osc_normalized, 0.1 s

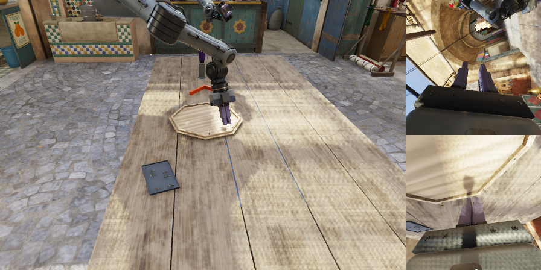R 485 -307 58, 27 -36 -89, 86 50 6, 6. L 426 166 411, 20 -96 21, 61 -5 -79, 27. Base. Camera 537 -1257 595, -13 83 -54, 99 16 1

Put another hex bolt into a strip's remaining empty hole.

[-0.003, 0.003, -0.015, 0.000, 0.000, 0.000, 1.00, 0.000, 0.000, 0.000, 0.000, 0.000, 0.000, 0.44, 0.000, 0.000, 0.000]
